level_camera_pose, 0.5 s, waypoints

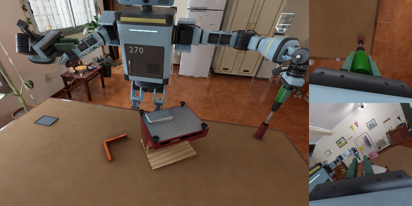R -287 128 568, 97 -10 -21, -17 34 -93, 18. L 649 371 641, -1 100 -1, 36 1 93, 37. Base. Camera 649, 2 55 83, 100 -3 0
R428532392597490479483534407018 L662593410499600499536501593037 B500500500

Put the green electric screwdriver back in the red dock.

L662612411499600499536501593000
